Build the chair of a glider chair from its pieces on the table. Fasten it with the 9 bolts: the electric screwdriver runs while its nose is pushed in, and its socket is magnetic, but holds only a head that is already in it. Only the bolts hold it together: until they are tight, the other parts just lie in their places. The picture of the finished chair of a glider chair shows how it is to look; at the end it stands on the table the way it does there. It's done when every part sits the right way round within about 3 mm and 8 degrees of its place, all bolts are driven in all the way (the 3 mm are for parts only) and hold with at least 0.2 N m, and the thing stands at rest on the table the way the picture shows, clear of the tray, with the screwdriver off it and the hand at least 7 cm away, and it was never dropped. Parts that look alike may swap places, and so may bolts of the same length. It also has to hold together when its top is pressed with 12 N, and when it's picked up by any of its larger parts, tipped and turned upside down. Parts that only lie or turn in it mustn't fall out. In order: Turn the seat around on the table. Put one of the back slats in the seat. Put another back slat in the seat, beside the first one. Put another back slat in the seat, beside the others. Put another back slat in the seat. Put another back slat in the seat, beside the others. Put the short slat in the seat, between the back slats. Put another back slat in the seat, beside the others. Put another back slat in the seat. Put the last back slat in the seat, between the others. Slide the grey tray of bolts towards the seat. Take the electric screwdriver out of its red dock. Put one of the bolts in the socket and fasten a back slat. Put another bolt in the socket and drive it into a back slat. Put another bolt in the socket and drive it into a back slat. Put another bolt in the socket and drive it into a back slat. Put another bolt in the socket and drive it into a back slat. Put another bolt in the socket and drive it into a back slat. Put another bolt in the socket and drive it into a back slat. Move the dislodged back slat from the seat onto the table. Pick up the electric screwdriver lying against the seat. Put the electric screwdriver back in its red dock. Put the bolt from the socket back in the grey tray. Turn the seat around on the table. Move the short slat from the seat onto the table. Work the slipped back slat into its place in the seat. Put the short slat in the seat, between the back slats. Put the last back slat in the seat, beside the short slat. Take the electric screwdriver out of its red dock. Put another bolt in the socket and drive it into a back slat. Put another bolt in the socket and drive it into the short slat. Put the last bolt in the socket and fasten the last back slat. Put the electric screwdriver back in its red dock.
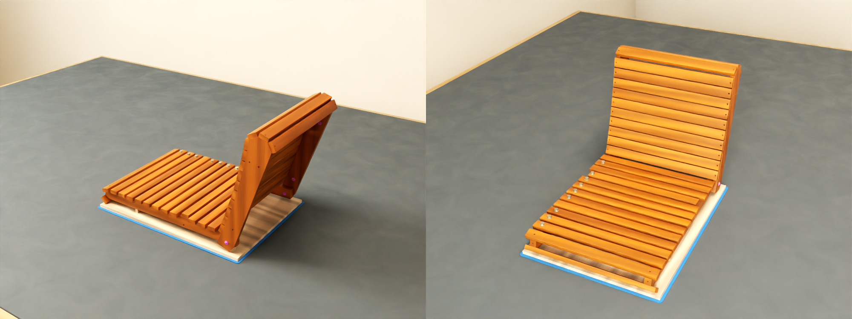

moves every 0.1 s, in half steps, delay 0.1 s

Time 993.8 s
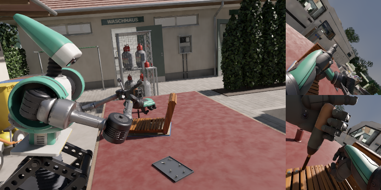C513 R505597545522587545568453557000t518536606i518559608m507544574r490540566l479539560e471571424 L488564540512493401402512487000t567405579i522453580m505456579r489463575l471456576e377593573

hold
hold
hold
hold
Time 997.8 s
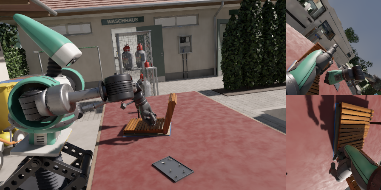C513 R512600491568559457477573564000t518536606i518559608m507544574r490540566l479539560e479532418 L488565540512492401402512487000t567405579i522453580m505456579r489463575l471457576e377593572

R508502433452458519500 L500506500r500500495
R508502433452458521500
R505502434455458525500 Lm500500496
R503504437457458529500 L502506501i500501497
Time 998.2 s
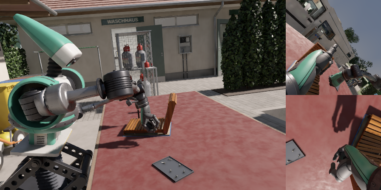C513 R513600478573555460453584527000t518536606i518559608m507544574r490540566l479539560e479529416 L488565540512492401402512487000t567405579i522453580m505457579r489464574l471457575e377594572

R503502437459458533500
R504502436463458535500e499494487
R504504436465458539500
R502504435467460543500
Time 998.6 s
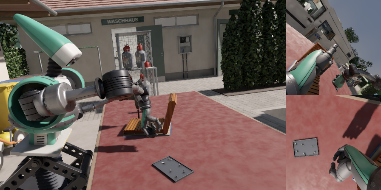C513 R513601465571561466432573488000t518536606i518559608m507544574r490540566l479539560e478529413 L488565540512492401402512487000t567405579i522454580m505457579r489464574l472457575e377594572

R499508435470462545500
R500508438475462548500
R500508438479462551500
R500510442483466551500e499506483
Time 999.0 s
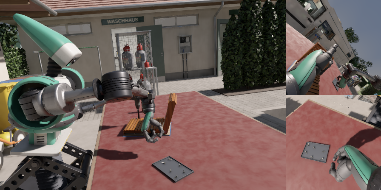C513 R513603453558576471421544456000t518536606i518559608m507544574r490540566l479539560e478529408 L488565540512492401402512487000t567405579i522454580m505457579r489464574l472457575e377594572

R496514447489470550500
R496518455493474548500 Lm500500496
R496522459496476543500
R497528465496480536500
